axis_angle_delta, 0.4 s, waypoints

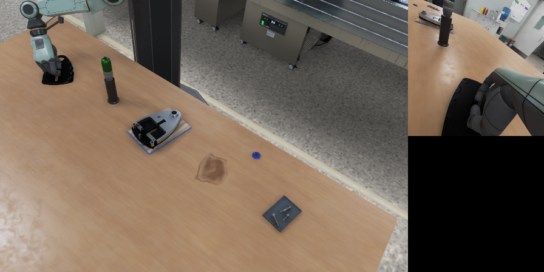R 28 -539 5, 8 18 -98, 93 -36 1, 3, tips 23 40 128, 24 72 131, 8 54 76, -14 52 67. Base. Camera 1300 -622 998, -52 37 -77, 50 86 7

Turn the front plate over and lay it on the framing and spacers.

position: 0.3 0.8 2.2; rotation: -0.49 0.55 -0.67 1.5; gripper: 0.0; thumb: 0.3 1.8 -0.9; index: 0.4 -1.9 -1.0; middle: 0.0 0.0 0.1; ring: 0.0 0.0 0.0
base: 0.0 0.0 0.0
